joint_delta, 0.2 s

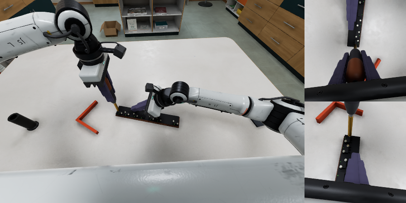R joints 52 32 -79 106 -119 43 -5, 431 70 32, 19 70 -69, 97 -26 1, 0. L joints 88 39 -83 108 -90 96 -20, 426 148 157, 1 0 -100, -100 0 -1, 32. Torso joints 326. Base. Camera 139 -4 523, 56 -3 -83, -5 -100 0

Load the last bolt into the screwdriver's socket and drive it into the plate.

R495495492485501499493500 L479500507498485498496490 T506 B500500500
